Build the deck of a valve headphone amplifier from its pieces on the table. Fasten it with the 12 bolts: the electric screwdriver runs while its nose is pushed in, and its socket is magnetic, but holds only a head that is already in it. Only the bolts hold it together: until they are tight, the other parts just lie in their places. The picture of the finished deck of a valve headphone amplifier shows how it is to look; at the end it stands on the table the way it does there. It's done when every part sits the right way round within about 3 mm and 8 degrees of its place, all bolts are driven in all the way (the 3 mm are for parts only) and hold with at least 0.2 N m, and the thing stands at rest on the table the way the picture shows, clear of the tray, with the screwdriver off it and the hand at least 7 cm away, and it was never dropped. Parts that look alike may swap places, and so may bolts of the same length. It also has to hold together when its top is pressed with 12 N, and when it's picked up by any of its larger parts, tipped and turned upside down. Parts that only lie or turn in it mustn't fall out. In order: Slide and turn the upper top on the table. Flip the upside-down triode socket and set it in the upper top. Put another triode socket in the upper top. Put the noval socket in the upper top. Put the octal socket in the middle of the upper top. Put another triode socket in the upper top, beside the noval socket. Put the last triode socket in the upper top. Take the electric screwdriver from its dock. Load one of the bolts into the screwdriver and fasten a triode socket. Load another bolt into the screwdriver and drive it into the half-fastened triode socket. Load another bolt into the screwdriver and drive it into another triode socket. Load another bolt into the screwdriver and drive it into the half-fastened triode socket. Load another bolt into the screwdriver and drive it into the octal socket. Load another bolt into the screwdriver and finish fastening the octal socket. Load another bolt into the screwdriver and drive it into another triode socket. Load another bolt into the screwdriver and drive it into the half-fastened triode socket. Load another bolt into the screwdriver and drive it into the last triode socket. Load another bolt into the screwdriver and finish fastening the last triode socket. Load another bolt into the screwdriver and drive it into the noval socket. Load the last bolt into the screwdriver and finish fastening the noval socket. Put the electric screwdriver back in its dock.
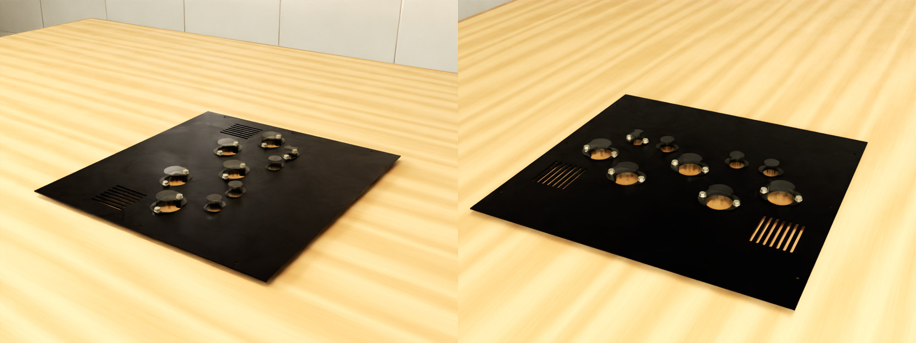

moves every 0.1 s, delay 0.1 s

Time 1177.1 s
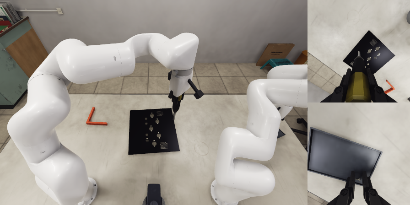C549 R680699384495600495436500577017e600592339 L526630365501600500429501429033e436569306

R501503500
R501503500
hold
R500502500
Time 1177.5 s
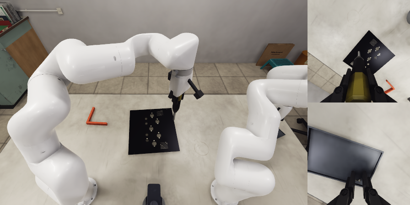C549 R680700384495600495436500577017e600593339 L526630365501600500429501429033e436569306

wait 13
R500501500
R500498500
R500496500
R500496500
hold
hold
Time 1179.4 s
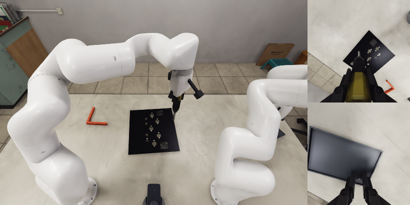C549 R681699384495600495436500577017e600592339 L526630365501600500429501429033e436569306

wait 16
R500501500
R500502499
R501503499
hold
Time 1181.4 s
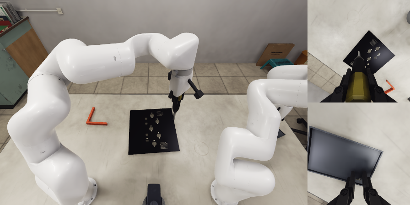C549 R680699384495600495436500577017e600593339 L526630365501600500429501429033e436569306

R500501500
hold
hold
hold
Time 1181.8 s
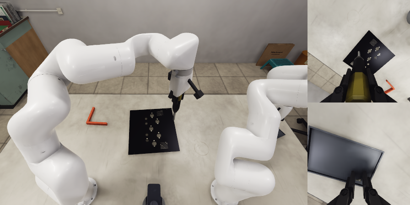C549 R681700384495600495436500577017e601593339 L526630365501600500429501429033e436569306

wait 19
R500500500500500500503
R500500500500500500503
R500500500500500500497
hold
hold
hold
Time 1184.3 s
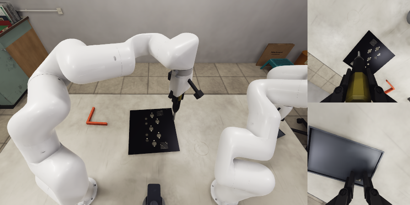C549 R681700384495600495436500577019e601593339 L526630365501600500429501429033e436569306

hold
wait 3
R500500500500500500496
hold
hold
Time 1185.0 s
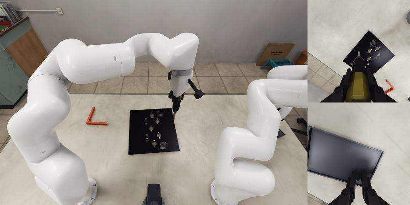C549 R681700384495600495436500577014e601593339 L526630365501600500429501429033e436569306

hold
hold
hold
hold
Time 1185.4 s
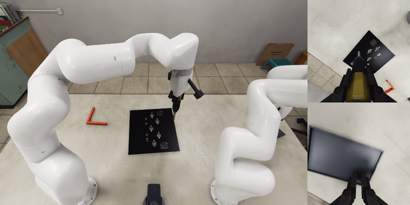C549 R681699384495600495436500577010e600593339 L526630365501600500429501429033e436569306

R500501499500500500497
hold
hold
hold
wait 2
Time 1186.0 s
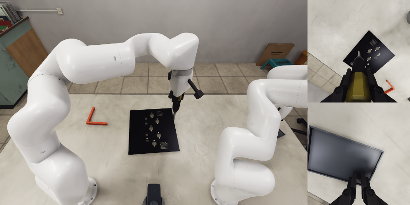C549 R681699384495600496436500577010e600593339 L526630365501600500429501429033e436569306

hold
hold
hold
hold
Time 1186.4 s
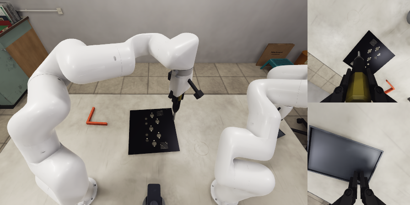C549 R681699384495600496436500577006e600592339 L526630365501600500429501429033e436569306

hold
hold
hold
R500499499500496501500
R501496499500492501500
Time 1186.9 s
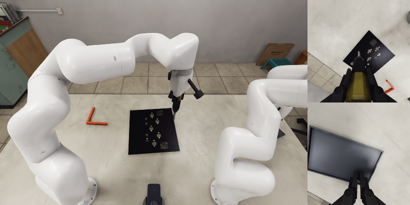C549 R681699384495600496436500577006e600592339 L526630365501600500429501429033e436569306

R501496499500487501500
R500496502501483500505
R500500500500501500500
hold
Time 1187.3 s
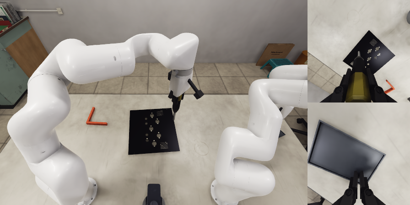C549 R681698384495600495424499565005e601591338 L526630365501600500429501429033e436569306

hold
hold
hold
hold
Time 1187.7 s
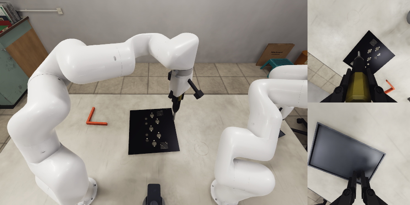C549 R681698384494600495429499570010e601592338 L526630365501600500429501429033e436569306

hold
R500497500500500500503
R500491500
R500486500500497500505
R500488501500489499500
R499492501499481499496
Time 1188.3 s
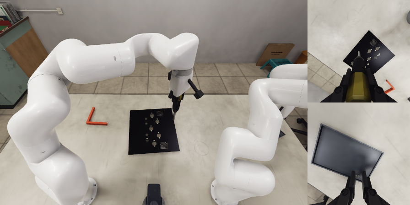C549 R681695384495600495428499570015e601591337 L526630365501600500429501429033e436569306

R499495502499476500500
R501495501498473500495
R502495502498472499500
R500495503498472500500
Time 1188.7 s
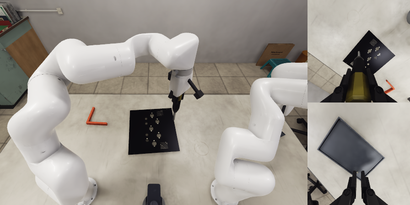C549 R681693384497600492410501544010e600589336 L526630365501600500429501429033e436569306

R500495503498473500500
R501494502498473500500
R500494503498473500500
R500494503497474501503
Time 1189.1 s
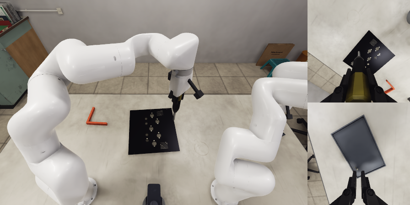C549 R681690385501599489400502506010e601588335 L526630365501600500429501429033e436569306

R500494501497479501503
R499496500498485501503
R499499500499492500503
R500500500500497500496
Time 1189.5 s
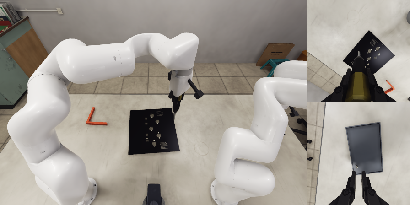C549 R681688386503599487403500475013e601587334 L526630365501600500429501429033e436569306

hold
hold
hold
hold
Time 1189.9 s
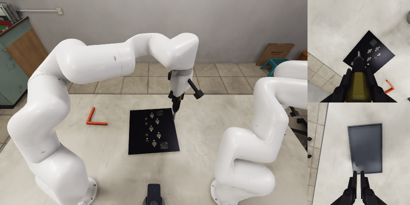C549 R681688386504599487404500473008e601587334 L526630365501600500429501429033e436569306

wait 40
R501499500500504500500
R501497500501510499505
R503496500502518499500
R503494500503525499504
